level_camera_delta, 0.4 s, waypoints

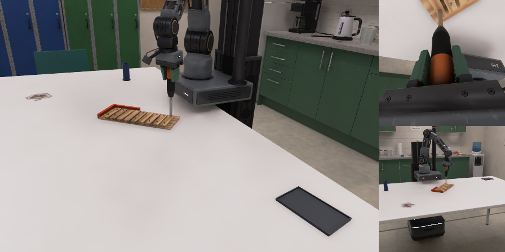R -62 282 1089, 9 99 12, -80 0 59, 33. Base. Camera 469, 1 41 91, 100 -3 0

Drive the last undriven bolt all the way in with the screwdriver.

R500499500500500500467 B500500500
